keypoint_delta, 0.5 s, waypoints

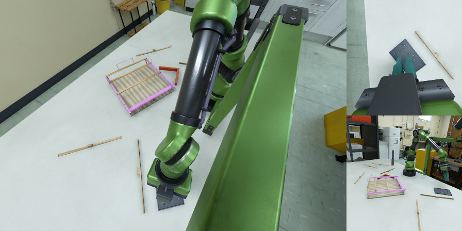R -19 397 -33, -11 93 -35, -95 0 30, 11. Camera 528, 0 88 47, 100 0 0

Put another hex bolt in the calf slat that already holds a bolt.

R527623521482418395481418391
